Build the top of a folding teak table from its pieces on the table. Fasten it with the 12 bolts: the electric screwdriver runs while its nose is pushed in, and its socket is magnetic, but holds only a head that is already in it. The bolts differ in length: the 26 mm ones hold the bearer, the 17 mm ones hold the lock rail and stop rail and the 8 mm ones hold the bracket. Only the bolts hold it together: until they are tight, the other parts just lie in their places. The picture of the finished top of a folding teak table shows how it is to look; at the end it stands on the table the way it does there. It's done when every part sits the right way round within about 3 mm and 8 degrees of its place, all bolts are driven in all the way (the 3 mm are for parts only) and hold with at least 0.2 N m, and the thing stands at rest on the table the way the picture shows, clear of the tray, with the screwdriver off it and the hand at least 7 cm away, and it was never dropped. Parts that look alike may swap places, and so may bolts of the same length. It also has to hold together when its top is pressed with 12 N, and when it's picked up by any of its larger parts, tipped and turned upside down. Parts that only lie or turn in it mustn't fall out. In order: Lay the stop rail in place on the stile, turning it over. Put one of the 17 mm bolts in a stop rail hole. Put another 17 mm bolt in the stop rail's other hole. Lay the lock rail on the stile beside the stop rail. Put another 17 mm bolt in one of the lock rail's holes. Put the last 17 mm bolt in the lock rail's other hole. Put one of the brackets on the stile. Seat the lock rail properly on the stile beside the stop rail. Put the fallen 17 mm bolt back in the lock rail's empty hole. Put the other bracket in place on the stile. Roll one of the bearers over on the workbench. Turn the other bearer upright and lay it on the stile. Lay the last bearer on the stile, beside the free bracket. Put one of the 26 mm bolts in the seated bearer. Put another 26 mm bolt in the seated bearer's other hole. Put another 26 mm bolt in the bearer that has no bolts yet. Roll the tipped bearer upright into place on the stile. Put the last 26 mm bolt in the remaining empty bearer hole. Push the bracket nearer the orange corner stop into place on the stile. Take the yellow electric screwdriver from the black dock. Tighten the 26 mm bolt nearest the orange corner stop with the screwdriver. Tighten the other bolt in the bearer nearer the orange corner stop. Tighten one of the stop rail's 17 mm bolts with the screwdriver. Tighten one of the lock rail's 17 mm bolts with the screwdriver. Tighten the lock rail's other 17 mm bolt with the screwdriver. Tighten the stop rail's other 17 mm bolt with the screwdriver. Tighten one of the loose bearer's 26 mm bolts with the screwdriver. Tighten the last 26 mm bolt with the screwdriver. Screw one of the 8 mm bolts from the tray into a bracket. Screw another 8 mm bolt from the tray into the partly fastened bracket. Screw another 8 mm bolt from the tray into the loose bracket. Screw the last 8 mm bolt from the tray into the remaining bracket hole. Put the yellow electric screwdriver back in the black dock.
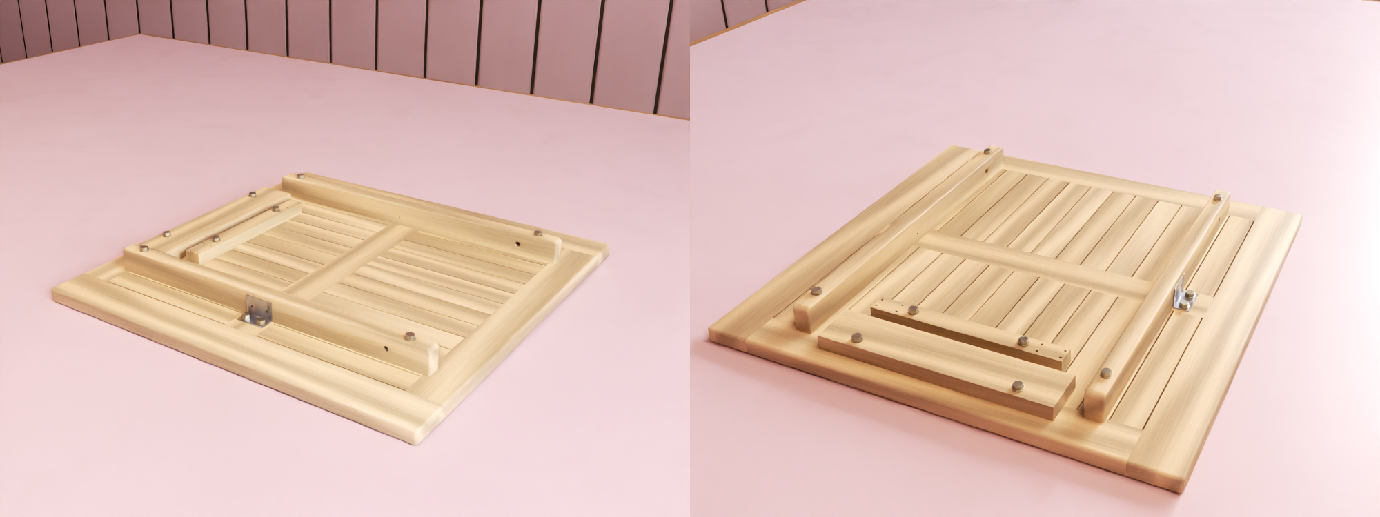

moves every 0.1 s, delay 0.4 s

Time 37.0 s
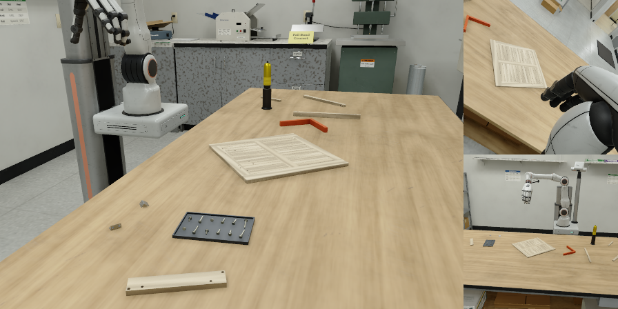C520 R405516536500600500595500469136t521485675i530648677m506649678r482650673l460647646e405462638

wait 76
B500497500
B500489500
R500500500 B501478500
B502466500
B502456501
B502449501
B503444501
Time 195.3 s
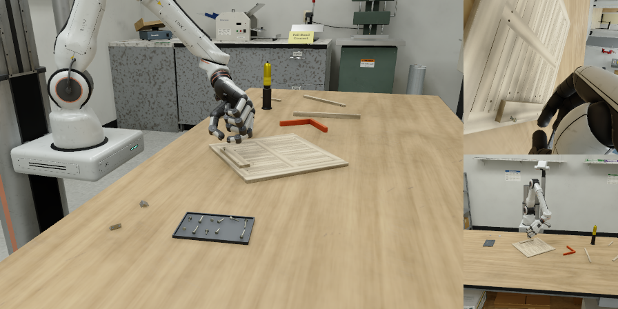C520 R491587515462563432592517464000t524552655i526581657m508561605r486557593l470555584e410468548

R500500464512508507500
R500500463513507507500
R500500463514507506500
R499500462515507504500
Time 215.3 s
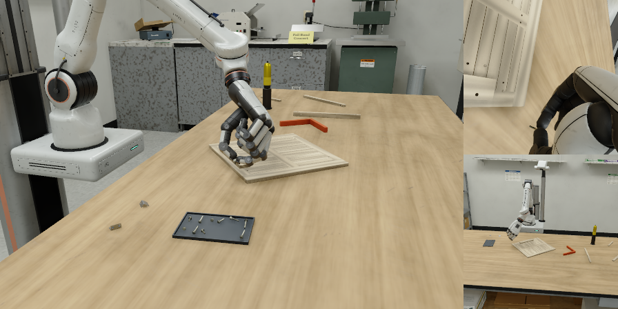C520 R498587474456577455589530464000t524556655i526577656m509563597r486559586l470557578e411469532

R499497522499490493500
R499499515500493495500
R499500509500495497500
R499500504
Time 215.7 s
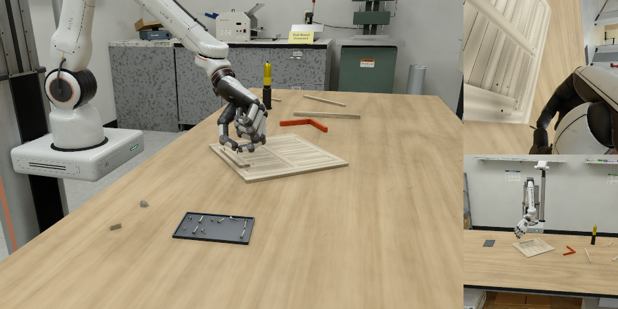C520 R500585488477576439597512479000t524556655i526577656m509563597r486559586l470557578e400465538

R499499501
hold
hold
hold
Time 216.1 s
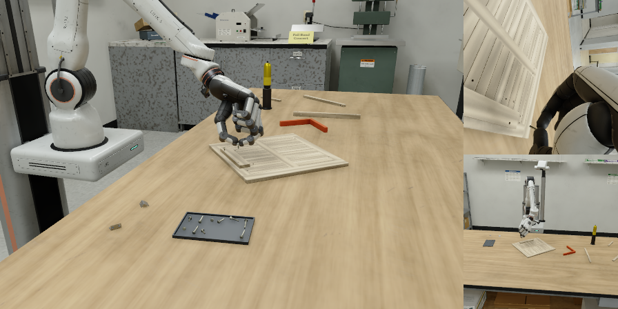C520 R501584496492576436600504491000t524556655i526577656m509563597r486559586l470557578e394464540

hold
hold
hold
hold
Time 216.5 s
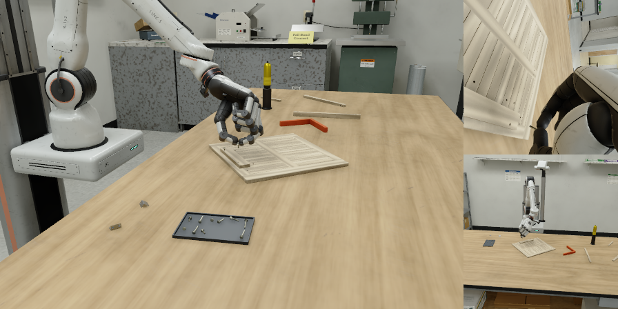C520 R501584496492577436600504492000t524556655i526577656m509563597r486559586l470557578e394463540

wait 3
R499504500
R498512500
R498518501
R498518501
R498513501
R499505500
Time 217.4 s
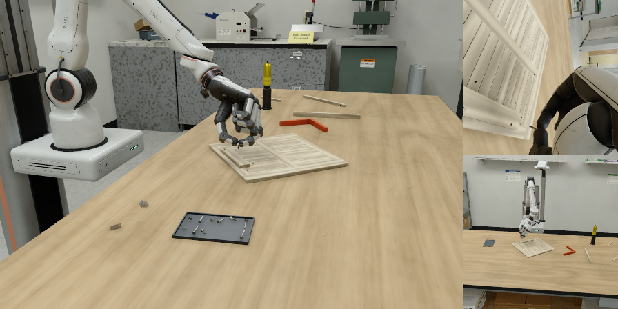C520 R501586496492577436600504492000t524556655i526577656m509563597r486559586l470557578e394464540

hold
hold
hold
hold
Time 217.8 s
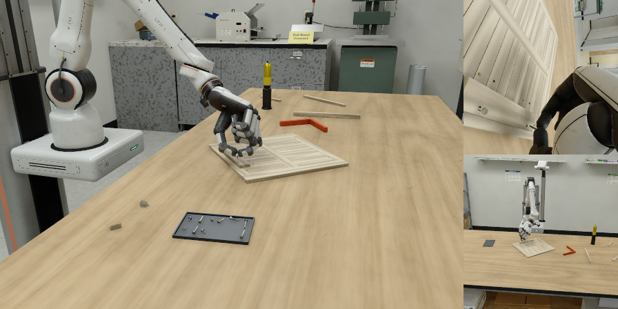C520 R500592496492577436600504491000t524556655i526577656m509563597r486559586l470557578e399465540

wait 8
R499500500
R499502500
R499503499
R499502499
R500501499
R500500498
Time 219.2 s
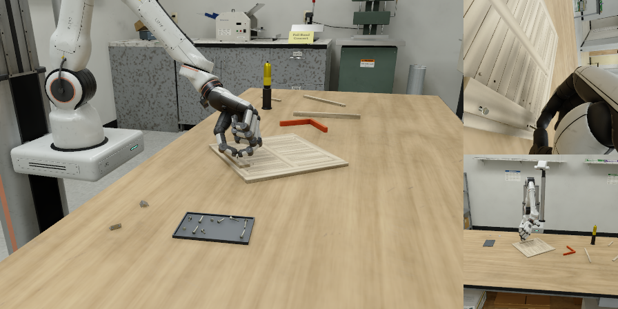C520 R500593496492577436600504492000t524556655i526577656m509563597r486559586l470557578e400465540

R500500498
hold
R500500499
R500500498
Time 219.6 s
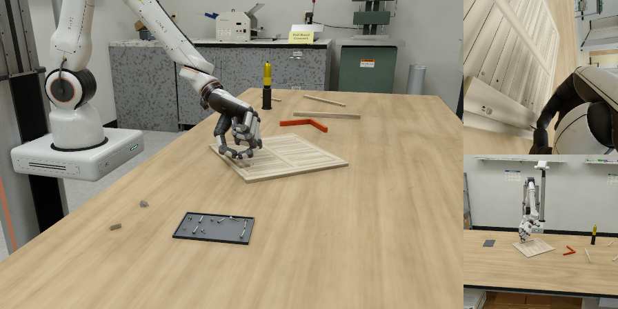C520 R500594496492577436600504492000t524556655i526577656m509563597r486559586l470557578e401465540

hold
R500500500
R500501501
R499501501498500500500
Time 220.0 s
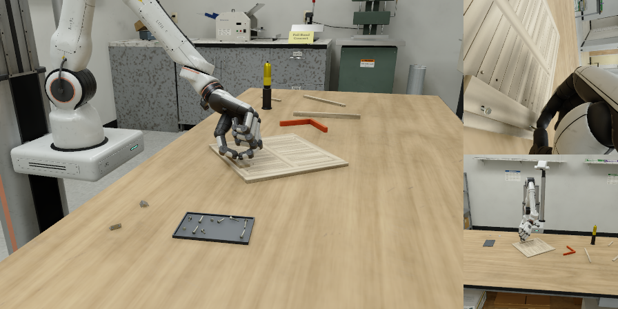C520 R500594496492577436600504492000t524556655i526577656m509563597r486559586l470557578e401465539

R499501502495500500500
R499501503492500501500
R499500503490500501500
R500500503490500501500
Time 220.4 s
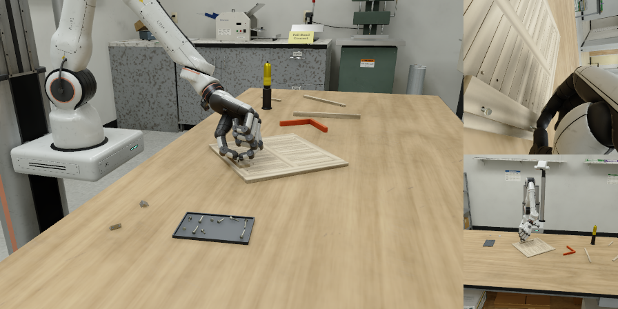C520 R501594496492576436600504492000t524556654i526577656m509563597r486559586l470557578e402465539

R500501502491500501500
R500501501495500501500
R499501501
hold
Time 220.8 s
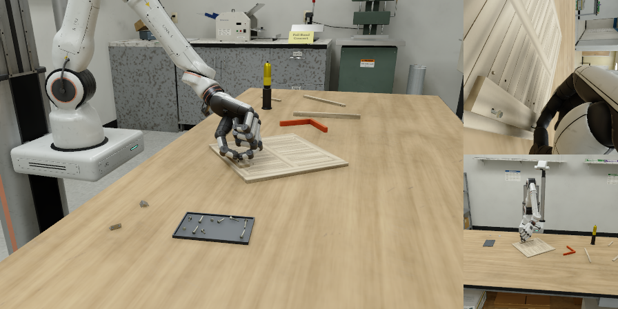C520 R500594496491568427600504491000t524557654i526576656m509563597r486559586l470557578e405467541

R499500500500500500500
R499500500
hold
hold
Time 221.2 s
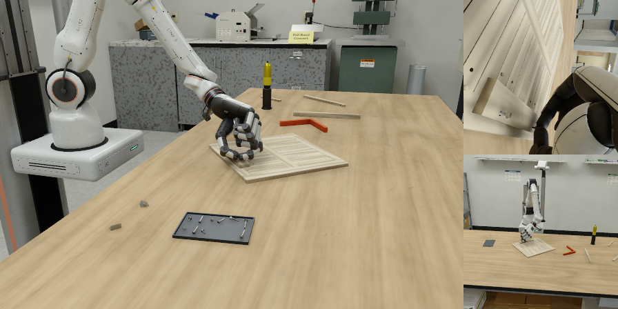C520 R501594497490563423600504491000t524557654i526576656m509563597r486559586l470557578e409468542

hold
hold
Rt500499500i500501500
Rt500498500
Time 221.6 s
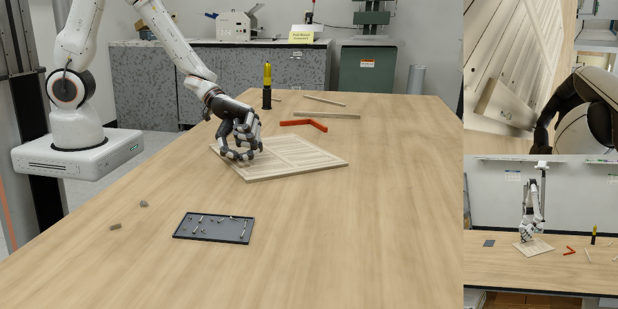C520 R501595497490563423600504491000t524557654i526576656m509563597r486559586l470557578e409468542

Rt500497500i500502500
Rt500497500i499503500m500500501r500500501l500500501
Rt500497500i499503500m500499505r500500503l500499502
Rm500499506l500499505
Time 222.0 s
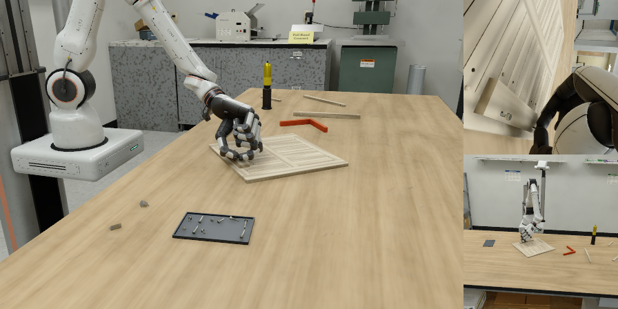C520 R501595497490563423600504491000t524557654i526577656m509563597r486559586l470557578e409468543

Ri500502501m500500506r500499506l500499505
Rr500498505
Rm500500502r500499504l500500502
hold
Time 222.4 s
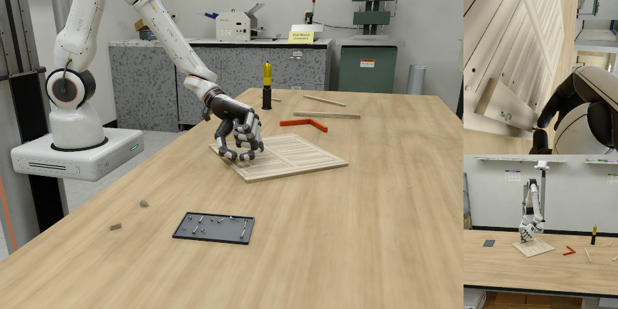C520 R501595497490563423600504491000t524553654i526580656m509562600r486559587l470556579e409468543

Rm500500501
Rr500500501
hold
R499498500
R499495502
R500492503
